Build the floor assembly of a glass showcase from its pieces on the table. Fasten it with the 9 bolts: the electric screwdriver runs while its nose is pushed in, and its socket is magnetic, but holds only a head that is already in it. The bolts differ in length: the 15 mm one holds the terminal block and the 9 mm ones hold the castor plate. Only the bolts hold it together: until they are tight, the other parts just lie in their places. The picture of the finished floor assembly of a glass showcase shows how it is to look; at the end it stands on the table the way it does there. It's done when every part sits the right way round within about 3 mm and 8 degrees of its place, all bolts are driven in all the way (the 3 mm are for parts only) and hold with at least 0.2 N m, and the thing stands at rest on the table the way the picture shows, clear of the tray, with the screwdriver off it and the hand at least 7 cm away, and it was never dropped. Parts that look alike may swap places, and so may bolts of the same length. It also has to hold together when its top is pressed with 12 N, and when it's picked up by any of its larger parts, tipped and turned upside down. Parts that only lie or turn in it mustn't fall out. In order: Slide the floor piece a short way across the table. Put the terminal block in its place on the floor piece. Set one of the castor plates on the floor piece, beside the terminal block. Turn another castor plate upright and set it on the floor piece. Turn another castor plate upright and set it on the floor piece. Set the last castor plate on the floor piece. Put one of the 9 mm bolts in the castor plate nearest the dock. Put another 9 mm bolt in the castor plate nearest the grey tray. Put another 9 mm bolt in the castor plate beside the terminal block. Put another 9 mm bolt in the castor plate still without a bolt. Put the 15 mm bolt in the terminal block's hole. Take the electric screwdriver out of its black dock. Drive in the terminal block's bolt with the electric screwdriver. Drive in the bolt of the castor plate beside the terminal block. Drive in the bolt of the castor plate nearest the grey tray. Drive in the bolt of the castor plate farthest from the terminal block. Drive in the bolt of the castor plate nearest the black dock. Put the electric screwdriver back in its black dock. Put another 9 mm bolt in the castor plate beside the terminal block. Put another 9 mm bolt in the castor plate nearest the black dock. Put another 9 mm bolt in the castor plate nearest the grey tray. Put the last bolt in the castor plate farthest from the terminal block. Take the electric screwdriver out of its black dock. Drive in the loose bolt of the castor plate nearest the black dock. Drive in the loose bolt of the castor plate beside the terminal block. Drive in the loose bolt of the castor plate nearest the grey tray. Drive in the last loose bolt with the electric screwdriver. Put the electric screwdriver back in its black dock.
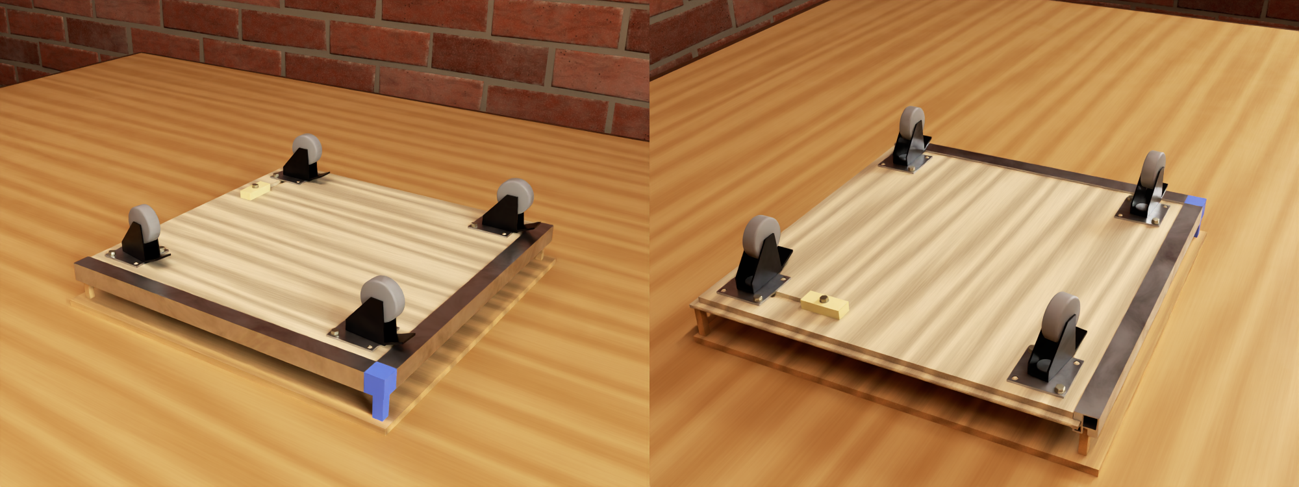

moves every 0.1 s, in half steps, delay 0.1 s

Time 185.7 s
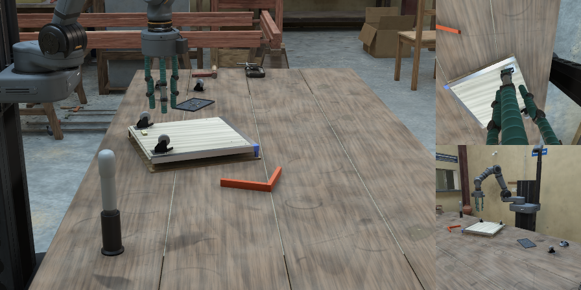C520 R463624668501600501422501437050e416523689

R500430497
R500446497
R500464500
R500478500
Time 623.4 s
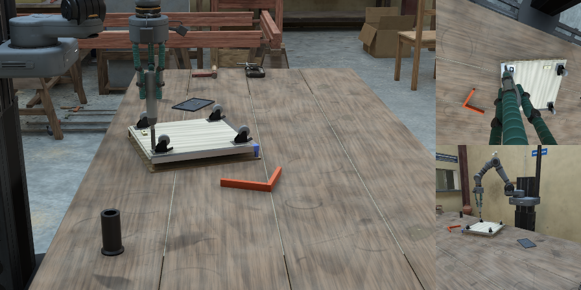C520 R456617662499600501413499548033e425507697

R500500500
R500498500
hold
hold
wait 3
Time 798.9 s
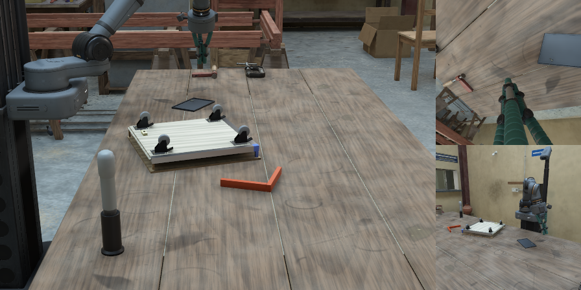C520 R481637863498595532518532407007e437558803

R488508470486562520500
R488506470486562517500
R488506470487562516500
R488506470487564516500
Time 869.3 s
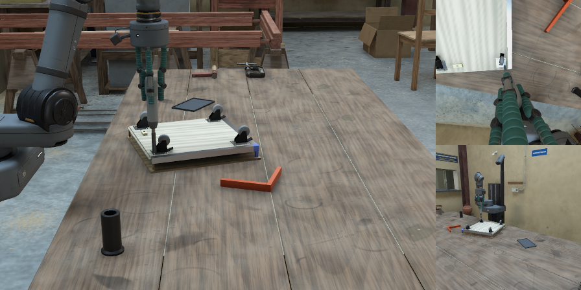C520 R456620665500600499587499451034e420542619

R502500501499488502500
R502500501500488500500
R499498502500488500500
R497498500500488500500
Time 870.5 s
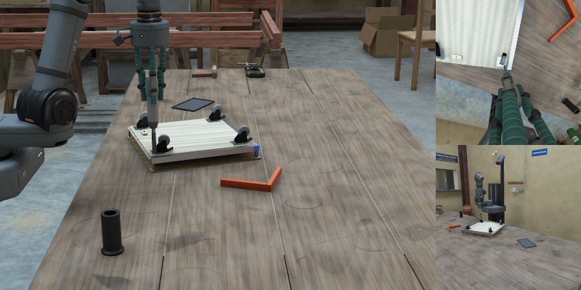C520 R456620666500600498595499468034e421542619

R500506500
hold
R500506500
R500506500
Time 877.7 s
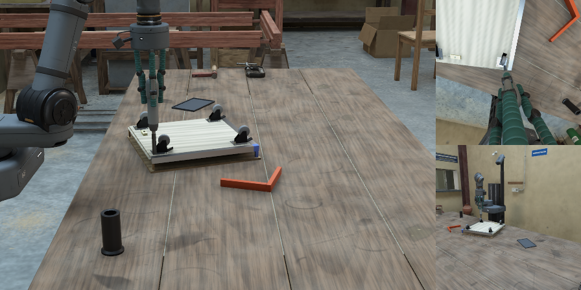C520 R456622666500600498595499468033e421542620

hold
hold
hold
hold
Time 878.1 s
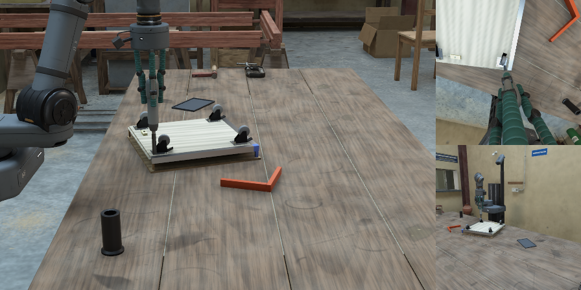C520 R456622666501600498595499468033e421542620

R500504500
R500502500
R500492500
R502482501
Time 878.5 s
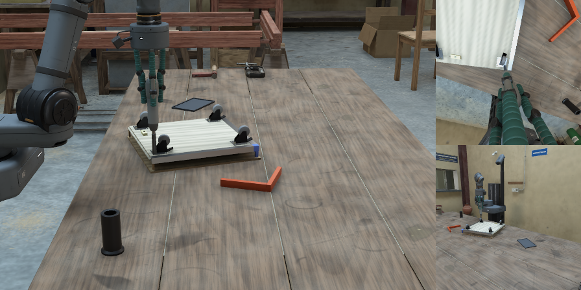C520 R456622666501600498595499468033e421542620

R502468501
R501450498
R501448498
R502452501
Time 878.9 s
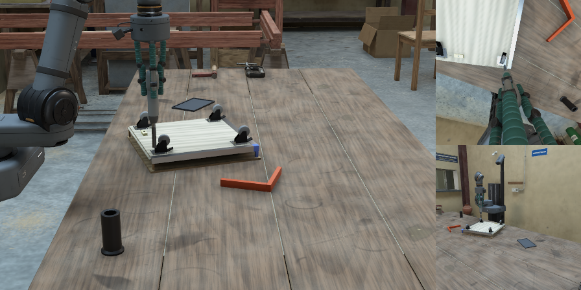C520 R456615666500600498595499468033e420542620

R500462503
R499474502
R498486499
hold
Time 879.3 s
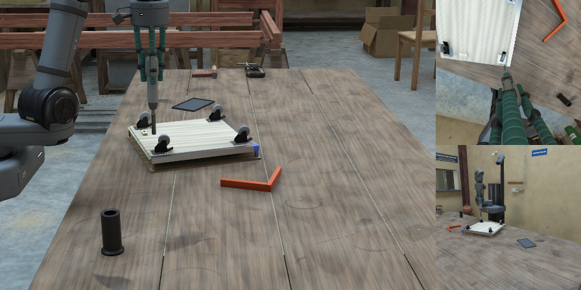C520 R456607666500600498595499468033e420541621

hold
hold
hold
B500503500
B500513500
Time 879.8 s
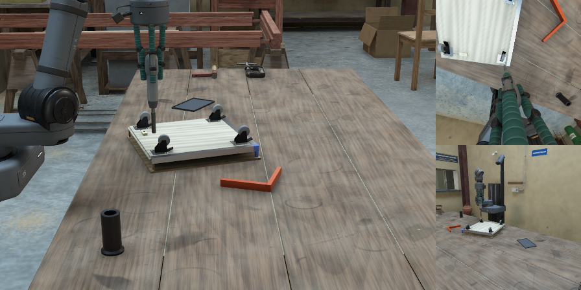C520 R456606666500600498595499468033e420541621

B499528500
R499500507 B499543500
B499552500
B498555500
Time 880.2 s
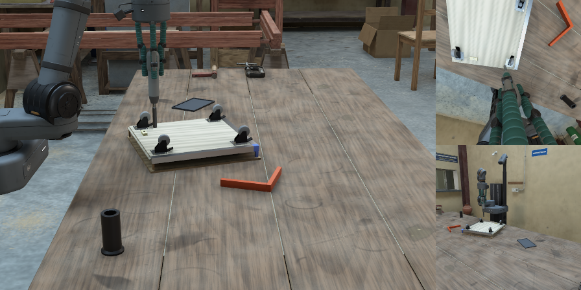C520 R456606680500600498595499468033e420541632

B499553500
B500546500
B499535500
B499520500
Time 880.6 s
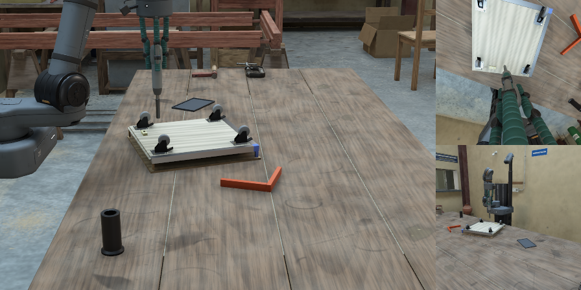C520 R456606701500600498595499468033e420541656

hold
hold
hold
hold
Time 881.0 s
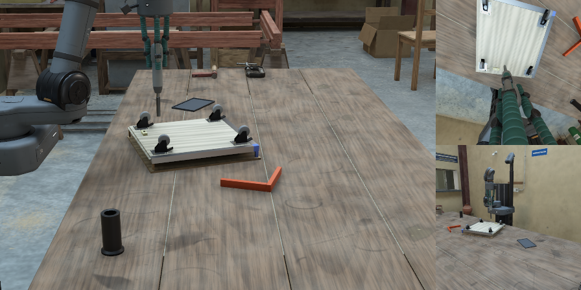C520 R456606705500600498595499468033e419541661

hold
hold
hold
hold
hold
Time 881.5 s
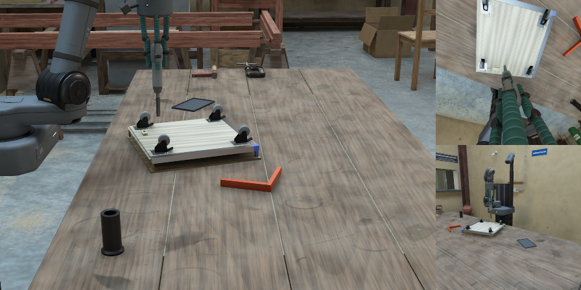C520 R455606705500600498595499468033e419541660

hold
hold
R495498503500506500500
R489498507500512500500
R481498513500522500500
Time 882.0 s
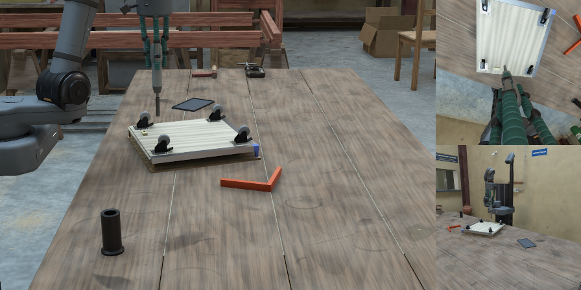C520 R455606706500600498594499465033e419541661

R474496520500532500500
R464496525500542500500
R458496530500548500500
R455500530500550500500
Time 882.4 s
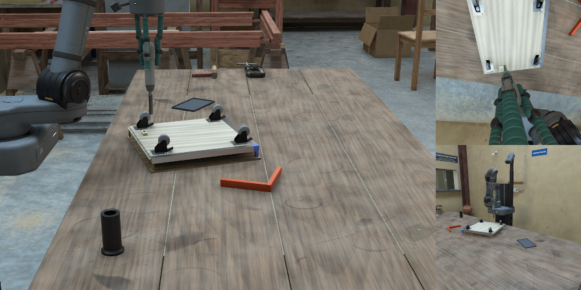C520 R448606710500600498581499441033e417541663

R458506530500548500500
R464516525502540501500
R475526518502532501500
R484532510502522501500
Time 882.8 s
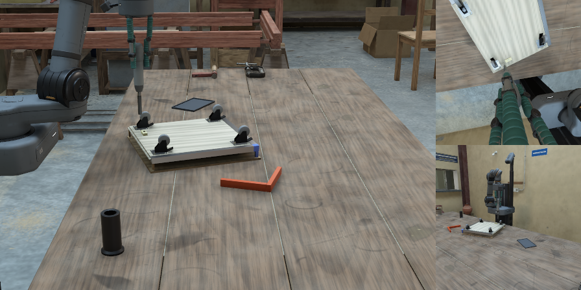C520 R440609717499600497557499418034e414541666

R491532505500512500500
R494528501
R498524499
R501514498
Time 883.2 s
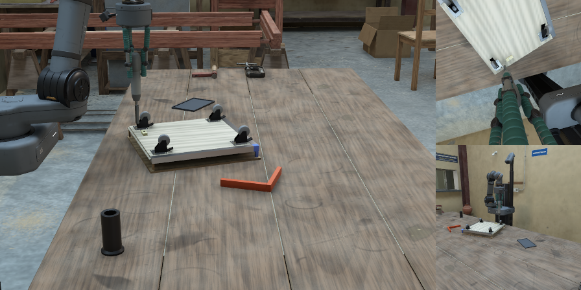C520 R438616718499600497550498413033e413541666

R500506500
hold
hold
hold
hold
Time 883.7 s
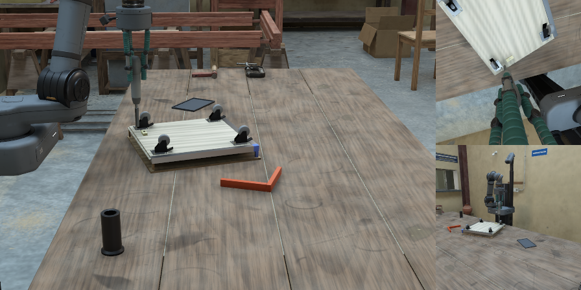C520 R438618718498600497550498413033e413541666

hold
R501498498500502500500
hold
R500498500
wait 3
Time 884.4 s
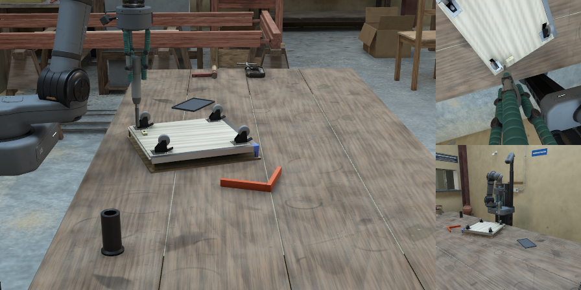C520 R438618717498600497549498413033e413541666

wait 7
R499498502
R499498504
R496500507
R497500510
R496500512
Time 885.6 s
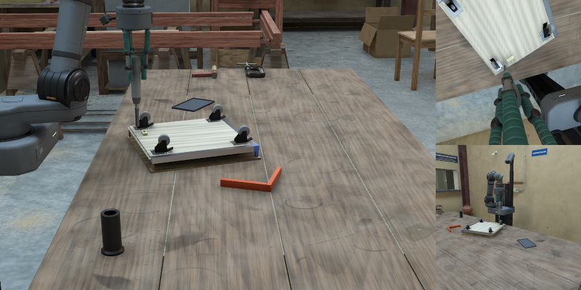C520 R438618718498600497549498413033e413541667

R494500511500498500500
R495500509
R496500507
R498498506
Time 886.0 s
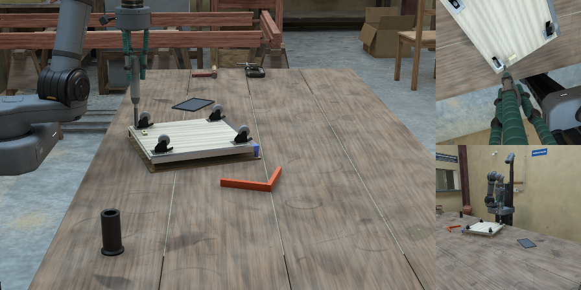C520 R437618721498600497550498413033e413542669

R497500503
R497502500
R497502500
R499502502
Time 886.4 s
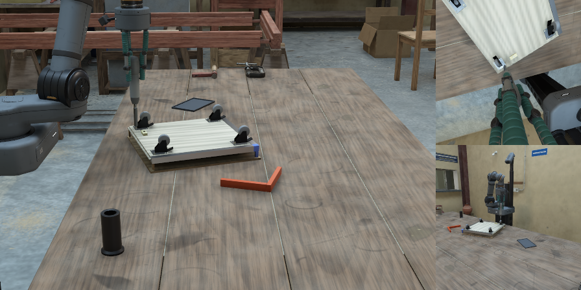C520 R436619722498600497550498413033e413542670

R500504500
hold
R500502497
R500504497
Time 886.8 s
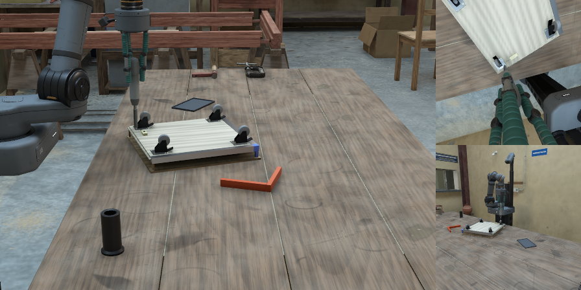C520 R436620722498600497550498413033e413542670

R500498500
R500498500
hold
hold
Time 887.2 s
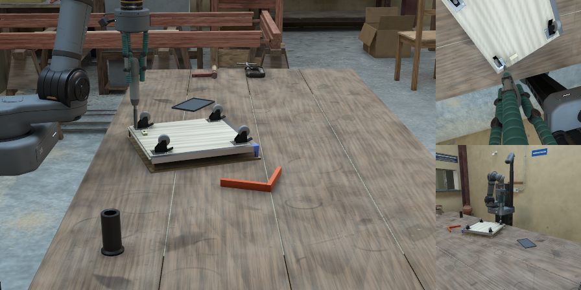C520 R436620722498600497550498413033e413542670

hold
hold
hold
hold
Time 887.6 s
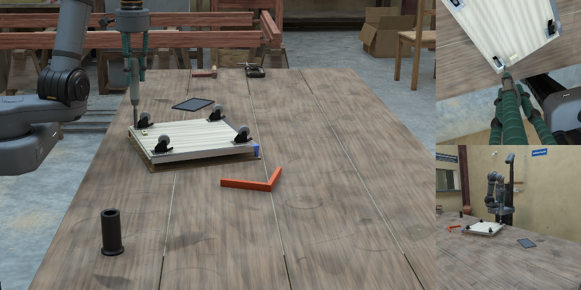C520 R436620722498600497550498413033e413542670

R497498500
R497500500
R497500500
R497500500
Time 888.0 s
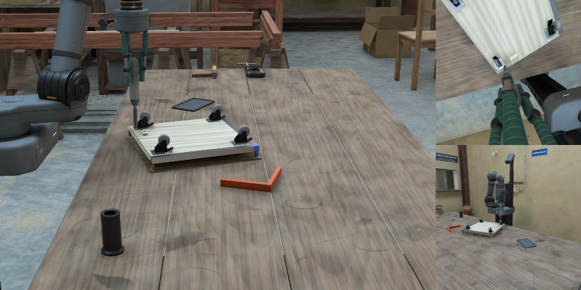C520 R436620722499600497550498413033e413542670

hold
hold
R501500498
R504500498
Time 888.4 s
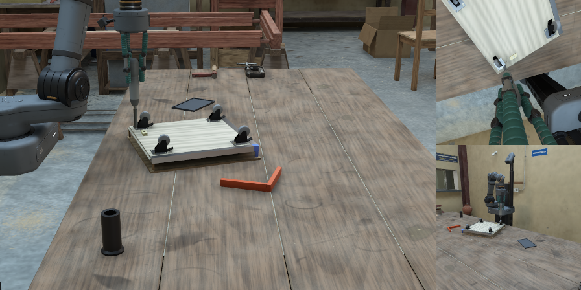C520 R436620722499600497550498413033e413542670

R507500498
R507500498
R506498499
hold
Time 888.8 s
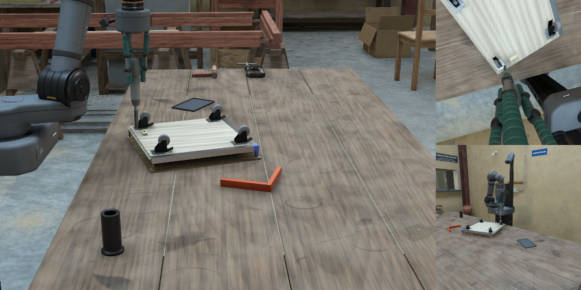C520 R437620721498600497550498413033e414542670

R500498500
R497500500
R497498500500500497500
hold
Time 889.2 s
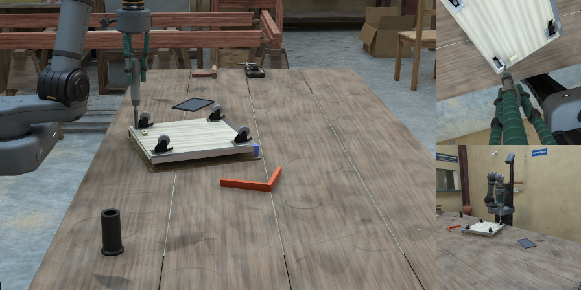C520 R437620721498600497550499413033e414542670

hold
hold
R500500500
R500504500
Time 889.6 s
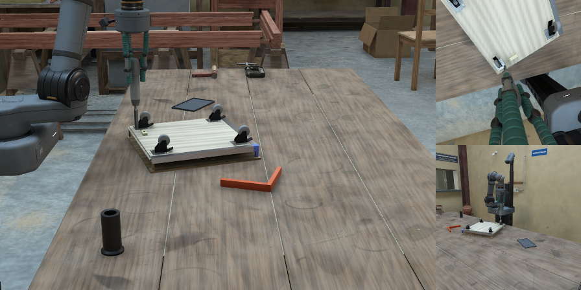C520 R437620721499600497550498413033e413542670

R500506500
R500508500
R503508500
hold
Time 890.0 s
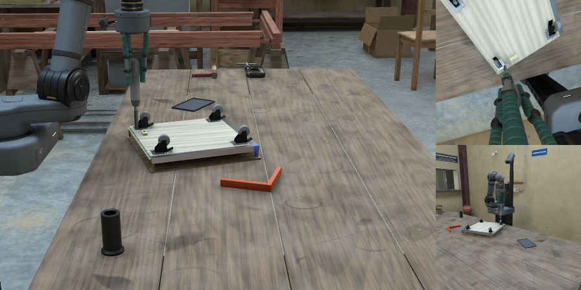C520 R436621721499600497550498413033e413542670

hold
R500506500
R500508500
hold
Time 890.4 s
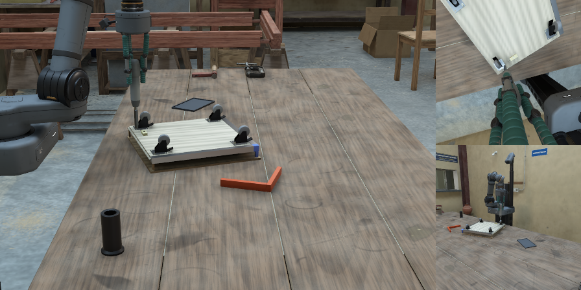C520 R437621721498600497550498413033e414542670

hold
hold
hold
hold
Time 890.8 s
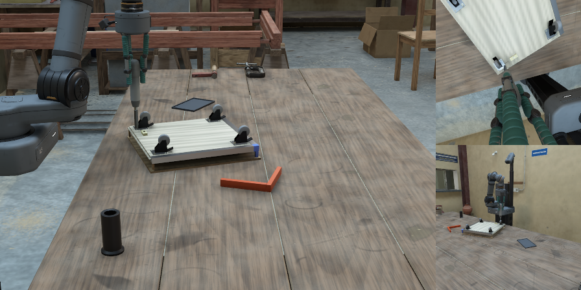C520 R436621721499600497550498413033e413542670

R502508501
hold
hold
R501506498
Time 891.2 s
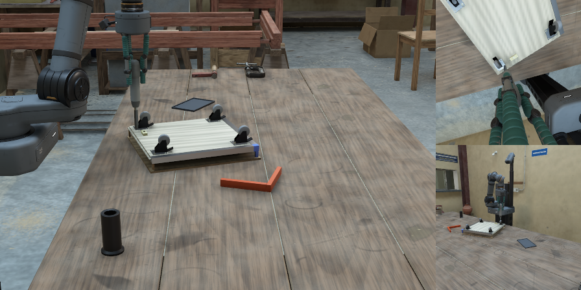C520 R436621722499600497550498413033e414542670

hold
hold
R502508501
hold
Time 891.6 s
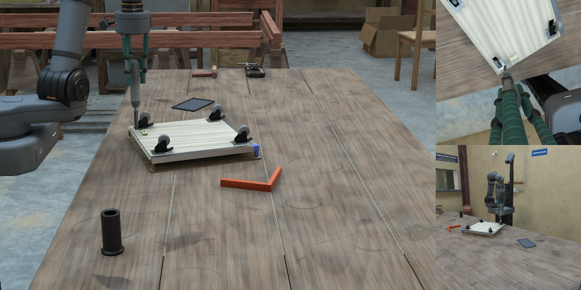C520 R437621721499600498550499413033e414542670

hold
hold
hold
R501508498
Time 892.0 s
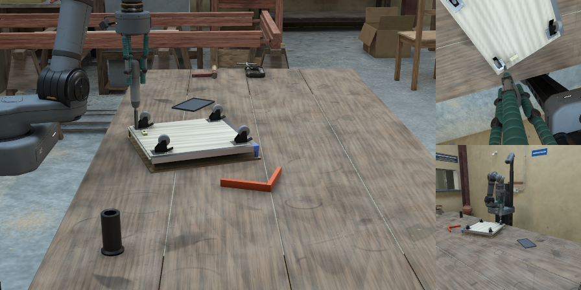C520 R437622722499600497550498413033e414542670

hold
hold
hold
hold
